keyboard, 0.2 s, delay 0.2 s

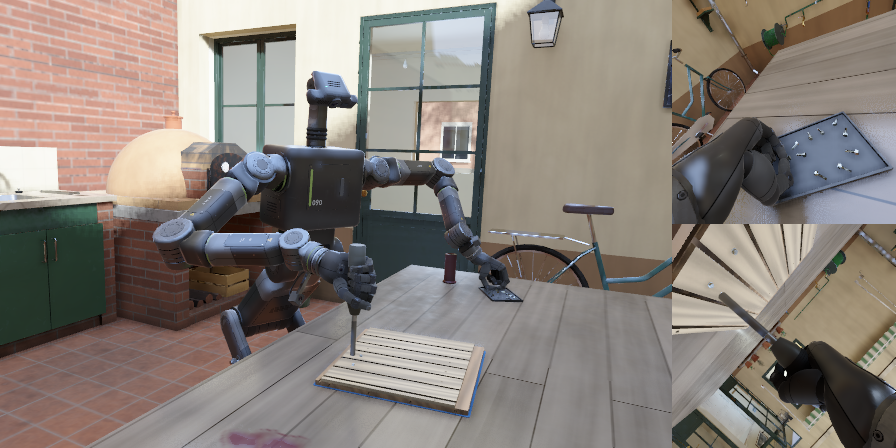R 60 263 902, 21 10 -97, 95 21 23, 0, tips 36 63 103, 20 36 70, 5 34 70, -9 30 67, -21 28 66. L 543 438 1614, 10 97 -23, -99 7 -13, 0, tips 17 -39 106, 19 -52 108, 7 -43 74, -10 -40 66, -21 -39 59. Base. Camera 1198, 0 14 99, 100 -3 0

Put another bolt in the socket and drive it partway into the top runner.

R> index -1 0 0 L> thumb 1 -7 -4 index 2 7 -4 middle 0 0 -2 ring 0 0 -2 little 0 0 -2
